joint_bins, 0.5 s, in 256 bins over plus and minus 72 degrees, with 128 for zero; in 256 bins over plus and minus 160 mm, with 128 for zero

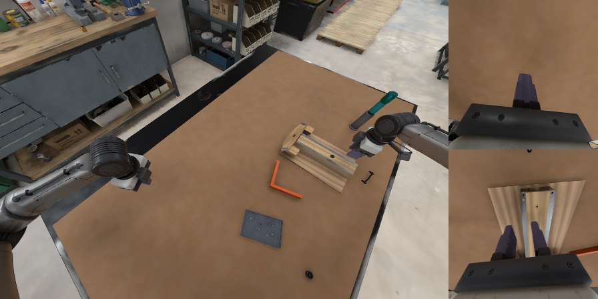R joints 95 66 -114 77 97 -72 -46, 530 -541 106, 0 0 -100, -83 56 0, 30. L joints 54 59 -55 130 78 -103 -37, 390 269 160, 0 -1 -100, 98 -20 0, 0. Torso joints 278. Base. Head 0 60. Camera 227 0 651, 50 0 -87, 0 -100 0

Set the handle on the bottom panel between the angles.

126 137 130 129 126 128 66 82 127 128 128 128 127 129 128 1 131 128 128 128 128 128
